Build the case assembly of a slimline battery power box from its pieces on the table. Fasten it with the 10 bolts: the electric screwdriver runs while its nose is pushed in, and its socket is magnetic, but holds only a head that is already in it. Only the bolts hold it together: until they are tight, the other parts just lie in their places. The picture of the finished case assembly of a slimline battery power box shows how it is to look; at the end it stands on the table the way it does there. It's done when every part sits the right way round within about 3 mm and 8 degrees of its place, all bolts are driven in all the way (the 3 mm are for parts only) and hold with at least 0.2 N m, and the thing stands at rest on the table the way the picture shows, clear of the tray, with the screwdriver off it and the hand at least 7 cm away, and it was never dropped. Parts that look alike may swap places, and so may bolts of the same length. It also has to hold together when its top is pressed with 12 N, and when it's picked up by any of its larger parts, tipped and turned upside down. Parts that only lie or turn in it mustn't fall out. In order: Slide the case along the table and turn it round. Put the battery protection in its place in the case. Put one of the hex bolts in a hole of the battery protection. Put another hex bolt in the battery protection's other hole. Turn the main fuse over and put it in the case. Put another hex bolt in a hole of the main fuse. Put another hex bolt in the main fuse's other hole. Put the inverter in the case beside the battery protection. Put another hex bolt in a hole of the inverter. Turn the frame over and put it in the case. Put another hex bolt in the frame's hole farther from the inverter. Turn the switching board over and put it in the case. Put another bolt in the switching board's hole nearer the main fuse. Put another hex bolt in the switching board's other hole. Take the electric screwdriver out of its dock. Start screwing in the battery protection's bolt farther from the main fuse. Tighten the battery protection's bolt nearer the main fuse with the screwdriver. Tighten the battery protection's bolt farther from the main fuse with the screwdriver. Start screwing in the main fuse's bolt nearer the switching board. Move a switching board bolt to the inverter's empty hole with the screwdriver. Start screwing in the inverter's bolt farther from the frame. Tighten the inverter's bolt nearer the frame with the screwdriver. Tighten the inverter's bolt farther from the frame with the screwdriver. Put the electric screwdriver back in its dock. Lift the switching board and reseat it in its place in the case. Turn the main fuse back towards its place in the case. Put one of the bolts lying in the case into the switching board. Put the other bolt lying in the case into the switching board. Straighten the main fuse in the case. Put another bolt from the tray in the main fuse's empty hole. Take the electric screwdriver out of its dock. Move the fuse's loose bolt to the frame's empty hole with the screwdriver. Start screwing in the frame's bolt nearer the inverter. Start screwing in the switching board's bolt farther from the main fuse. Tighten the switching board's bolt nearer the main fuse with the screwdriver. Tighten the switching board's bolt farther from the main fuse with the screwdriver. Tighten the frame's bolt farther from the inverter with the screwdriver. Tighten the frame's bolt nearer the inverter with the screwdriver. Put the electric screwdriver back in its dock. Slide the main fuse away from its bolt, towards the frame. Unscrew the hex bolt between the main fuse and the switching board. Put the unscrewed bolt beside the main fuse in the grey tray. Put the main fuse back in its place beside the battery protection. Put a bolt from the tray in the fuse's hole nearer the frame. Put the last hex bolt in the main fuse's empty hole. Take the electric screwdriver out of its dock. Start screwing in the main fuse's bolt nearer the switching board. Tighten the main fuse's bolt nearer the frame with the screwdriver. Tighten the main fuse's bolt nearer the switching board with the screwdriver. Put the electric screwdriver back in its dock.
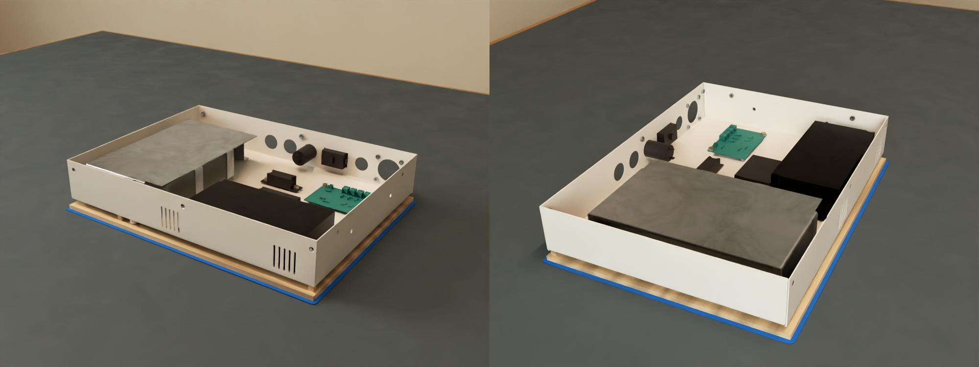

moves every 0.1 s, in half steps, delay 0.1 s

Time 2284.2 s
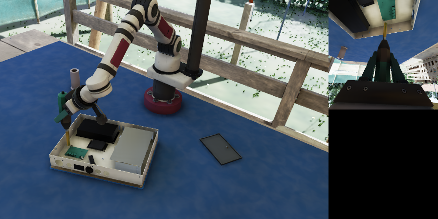C536 R432658447443575534448500414034

R505484506
hold
R502496501
hold
hold
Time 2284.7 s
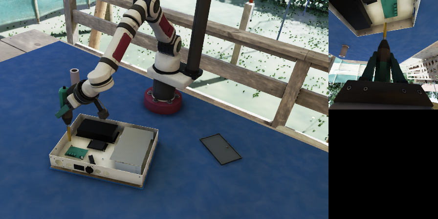C536 R433654448443575534448500414034

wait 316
R504500501
R514510508
R519520511
R513522507
R505520504
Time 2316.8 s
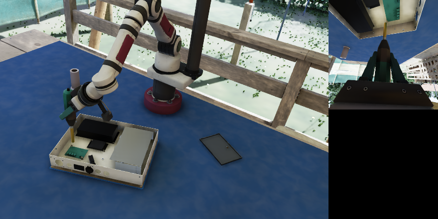C536 R435657450443575534448499414034

R502516501
R503510500500498500500
R501504498
hold
hold
